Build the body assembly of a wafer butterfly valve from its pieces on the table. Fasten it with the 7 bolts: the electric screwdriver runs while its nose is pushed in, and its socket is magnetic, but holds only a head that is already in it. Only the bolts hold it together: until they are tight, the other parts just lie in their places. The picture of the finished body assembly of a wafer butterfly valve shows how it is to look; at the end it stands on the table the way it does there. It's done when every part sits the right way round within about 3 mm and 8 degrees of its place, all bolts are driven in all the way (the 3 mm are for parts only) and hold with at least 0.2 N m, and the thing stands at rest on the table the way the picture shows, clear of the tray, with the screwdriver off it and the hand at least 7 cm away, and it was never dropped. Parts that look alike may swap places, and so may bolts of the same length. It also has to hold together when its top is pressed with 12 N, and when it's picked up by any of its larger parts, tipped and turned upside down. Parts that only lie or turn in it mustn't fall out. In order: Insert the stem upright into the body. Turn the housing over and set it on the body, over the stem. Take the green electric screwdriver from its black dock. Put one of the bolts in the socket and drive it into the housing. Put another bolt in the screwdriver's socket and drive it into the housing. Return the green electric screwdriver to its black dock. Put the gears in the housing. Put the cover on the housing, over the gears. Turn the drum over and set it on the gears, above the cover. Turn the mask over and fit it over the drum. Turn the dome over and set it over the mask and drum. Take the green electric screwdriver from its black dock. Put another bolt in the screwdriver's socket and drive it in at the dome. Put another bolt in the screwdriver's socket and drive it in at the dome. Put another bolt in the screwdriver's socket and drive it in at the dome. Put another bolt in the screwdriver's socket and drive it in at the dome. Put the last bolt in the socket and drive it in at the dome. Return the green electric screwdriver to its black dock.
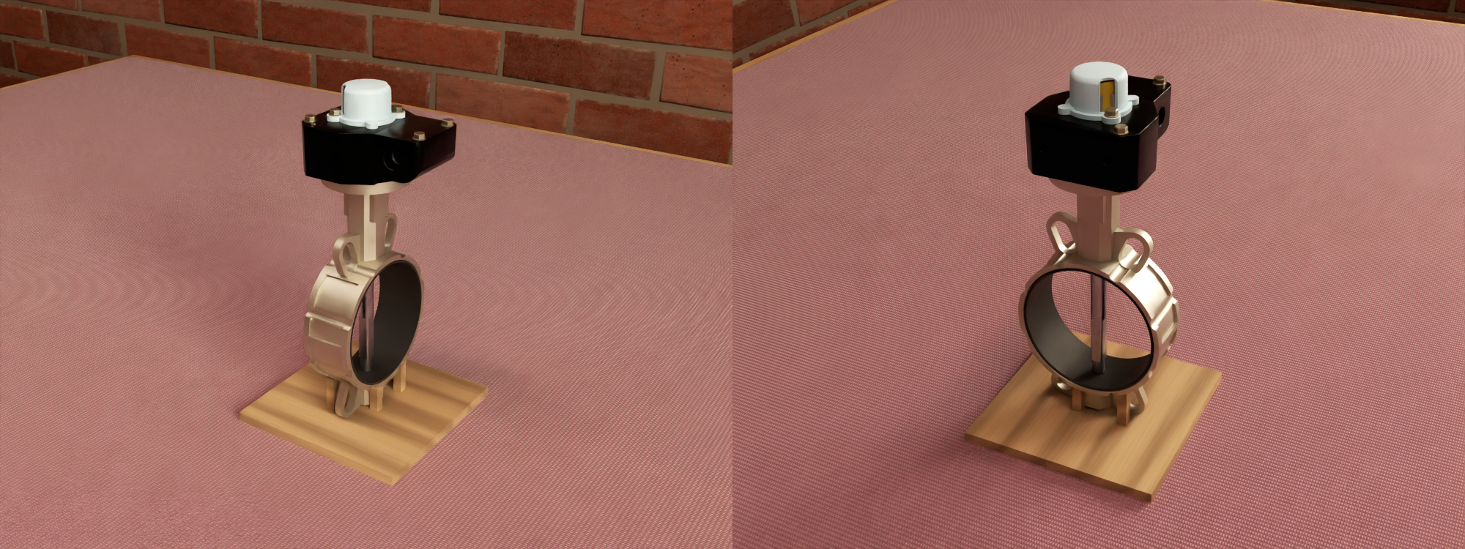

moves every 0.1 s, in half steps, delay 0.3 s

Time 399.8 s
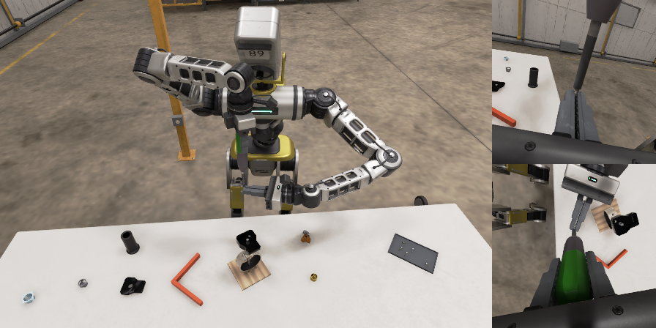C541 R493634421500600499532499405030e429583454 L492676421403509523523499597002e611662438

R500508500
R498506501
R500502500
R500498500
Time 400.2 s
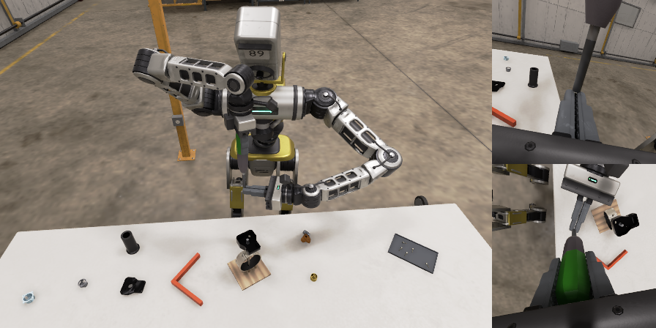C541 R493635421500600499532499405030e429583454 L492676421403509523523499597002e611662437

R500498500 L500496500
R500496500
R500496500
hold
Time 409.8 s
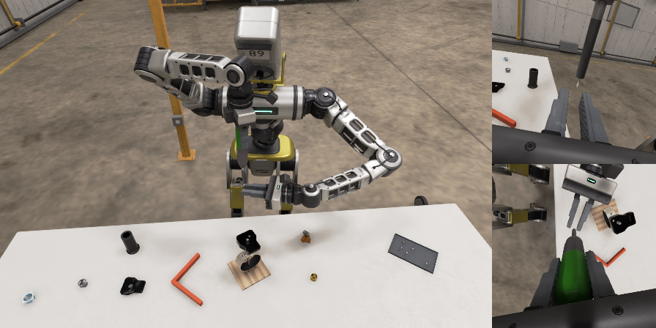C541 R493629420500600499531499405030e430582454 L493675421403509524524500597016e612662438

R502524419500520500500 L574502465484486492500
R501526414498522501500e539520466 L580504460479484488500
R501526414498520501500 L587508456475482486500
R502528416497518500500 L587510453472480483500
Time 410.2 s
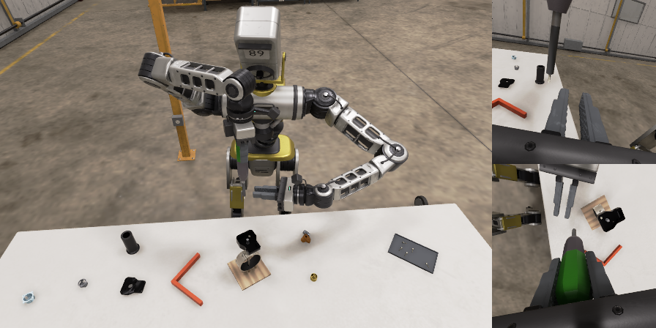C541 R494633408500600500521500402030e434585449 L503675417403512520520503598016e618659443

R502528426499518498500 L583510454474480482500
R503528440500514500500 L577506456475482483500
R502526459498510501500 L567506463479486485500
R503524473498506501500 L551506472486488488500
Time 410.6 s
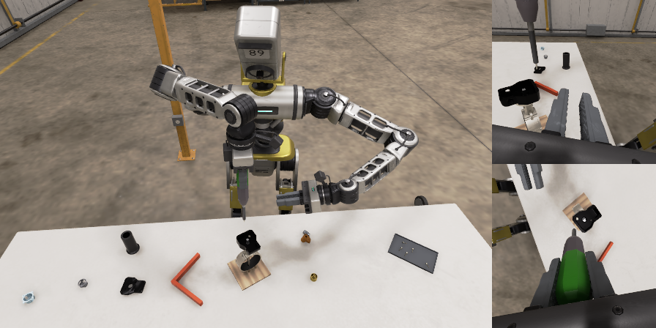C541 R494640389499600499506499400030e443591440 L521677407403524502508520598016e628652453

R500520487 L526502485492494493500
R499516496
R498508501 L500500500
hold
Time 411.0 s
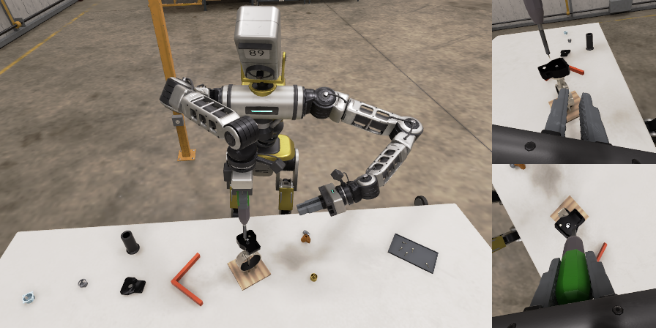C541 R494646379499600499498499400030e450597435 L536678399407534487500534594016e633648461

hold
hold
hold
hold
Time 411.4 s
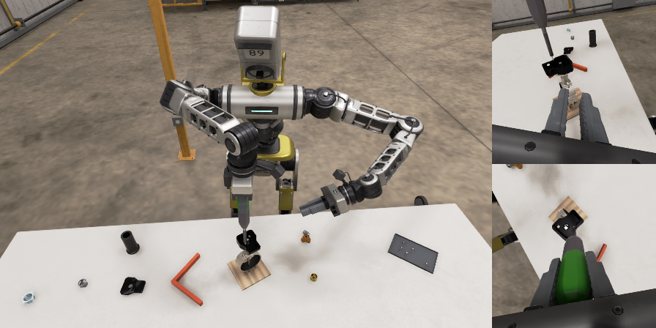C541 R494649379499600499498499400030e449598435 L537679398407535486499535593016e633648461

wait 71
R500500500
R500504500
R500510500
R502512499
R503512500
R501510502
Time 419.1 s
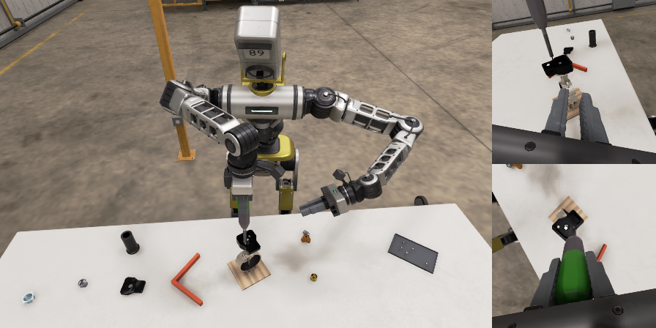C541 R494650378499600499498499400030e449598435 L537679398407535486499535593016e633648461

R500506500
R500504500
R501504502
R501504502
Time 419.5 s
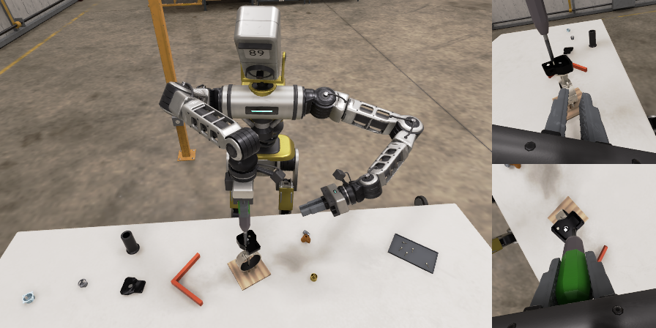C541 R495653378499600499498499400030e449599434 L537679398407535486499535593016e633648461

R500504500
Re502496503
R500502500
hold
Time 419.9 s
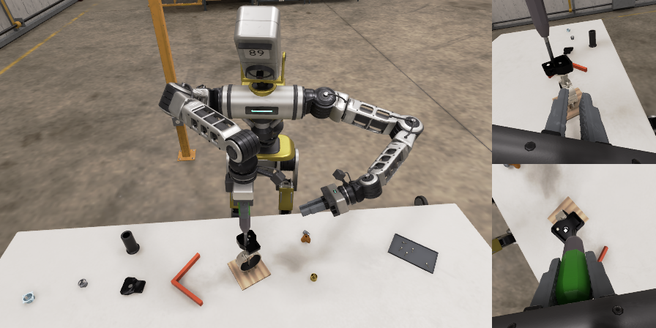C541 R495654378499600499498499400030e448599434 L537678398407535486499535593016e633648461

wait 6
R500500500
R500502500
R501506502
R501506502
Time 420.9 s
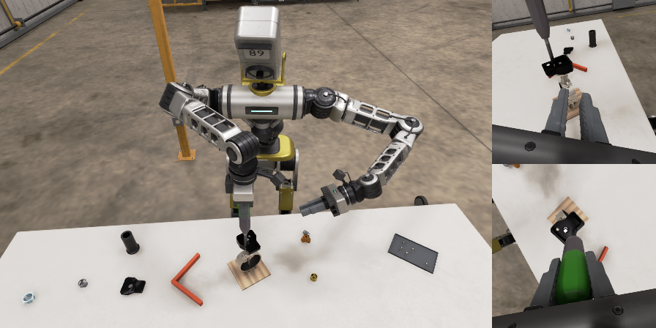C541 R495655378499600499498499400030e449599434 L537678398407535486499535593016e633648461

R500506500
R500508500
R500510500
hold
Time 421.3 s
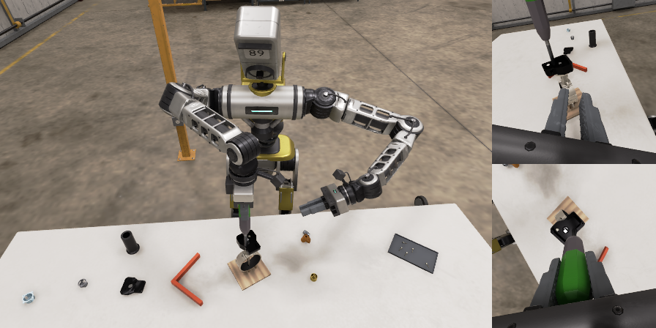C541 R495656379499600499498499400030e449600434 L537678399407535486499536593016e633648461

R500508500
hold
hold
hold
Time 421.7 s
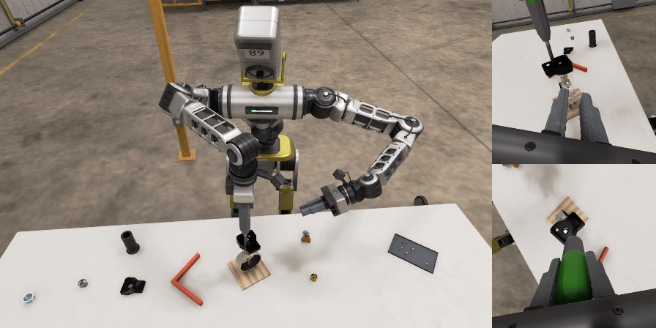C541 R495656379499600499498499400030e448600434 L537678399407535486499536593016e633648461

R502508499
hold
R500508500
R500508500
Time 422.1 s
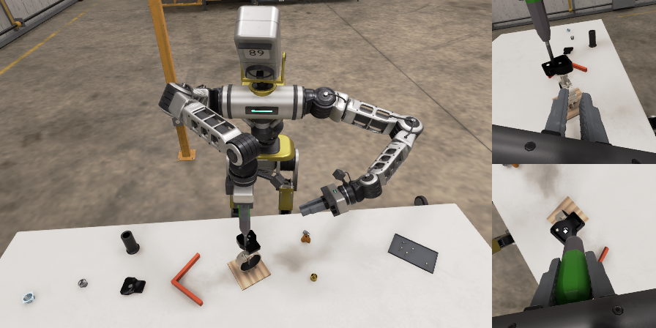C541 R495656379499600499498499400030e448600434 L537678399407535486499536593016e633648461

hold
hold
R500508500
hold
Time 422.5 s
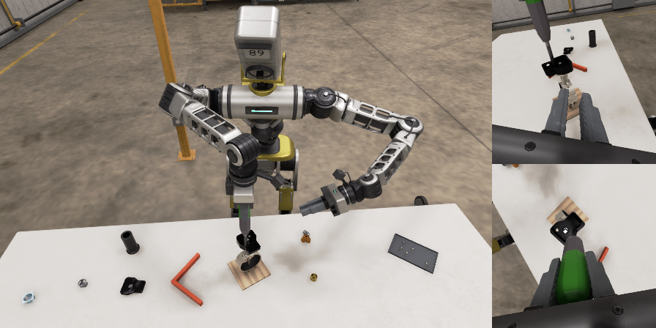C541 R495656379499600499498499400030e448600434 L537678399407535486499536593016e633648461

R500508500
hold
hold
R500508500
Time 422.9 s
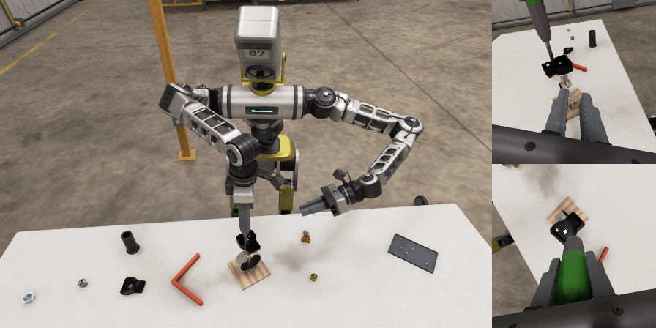C541 R495656379499600499498499400030e448600434 L537678399407535486499536593016e633648461

hold
hold
hold
R500508500
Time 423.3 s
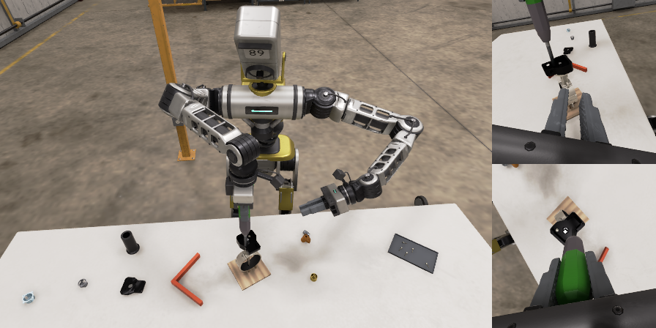C541 R495657379499600499498499400030e448600434 L537678399407535486499536593016e633648461

hold
hold
R500508500
hold
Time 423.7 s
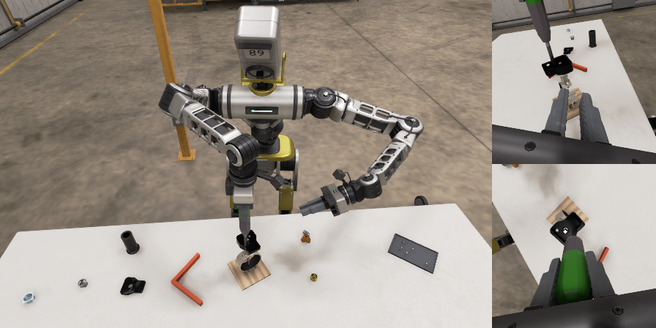C541 R495657379499600499498499400030e448600434 L537678399407535486499536593016e633648461

R500510500
hold
hold
hold
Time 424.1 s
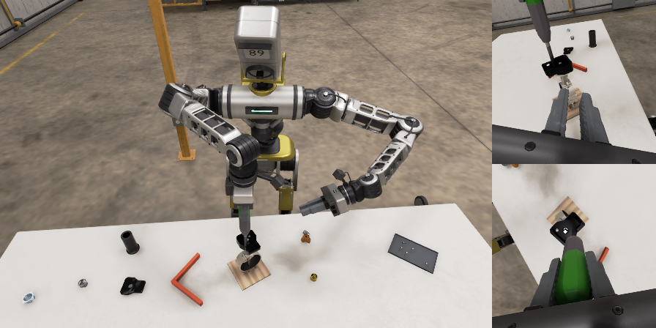C541 R495657379499600499498499400030e448600434 L537678399407535486499536593016e633648461

hold
hold
hold
hold
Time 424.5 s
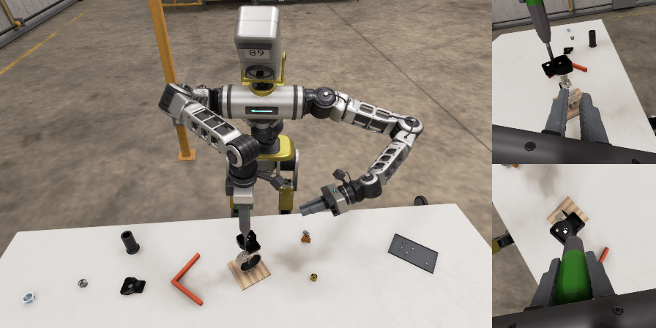C541 R495657379499600499498499400030e448600434 L537678399407535486499536593016e633648461

hold
hold
hold
R500508500
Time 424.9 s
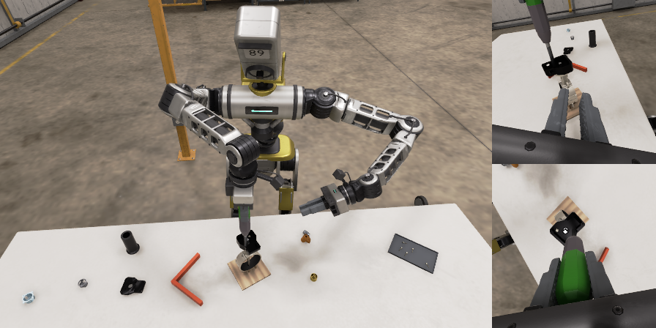C541 R495657379499600499498499400030e448600434 L537678399407535486499536593016e633648461

hold
hold
hold
R500508500
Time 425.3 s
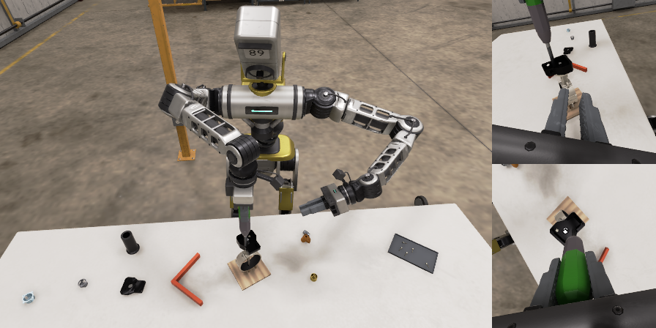C541 R495657379499600499498499400030e448600434 L537678399407535486499536593016e633648461

hold
R500510500
hold
hold
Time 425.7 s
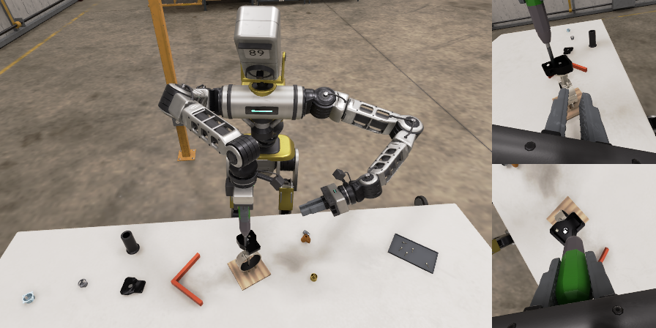C541 R495657378499600499498499400030e448600433 L537678399407535486499536593016e633648461

hold
hold
hold
hold
hold
hold
R500510500
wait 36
R500504500
R500498500
R500490500
R501482502
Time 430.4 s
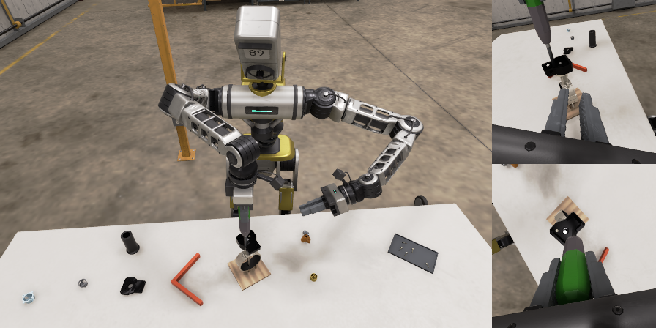C541 R495658378499600499498499400030e448600433 L537678399407535486499536593016e633648461

R501466502
R498456501499502498500
R485458504500504500500
R469464505500506500500
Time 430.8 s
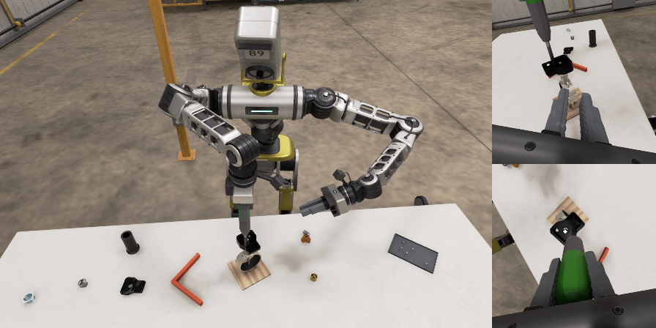C541 R495656378499600499498499400030e448600434 L537679398407535486499535594016e633648461

R450478513500508500500
R431492518500512500500e441482524
R415506520500516500500
R407514522500518500500
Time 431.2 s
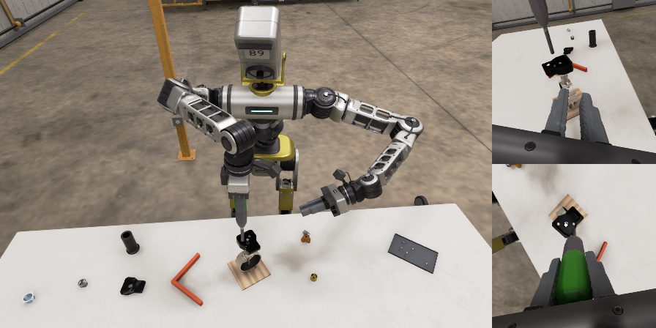C541 R491647379499600499495499400030e447597436 L537678398407535486499535593016e633648461

R403518524500518500500
R405518526500518500500e426500538
R405520526501518502500
R405518523503518500500
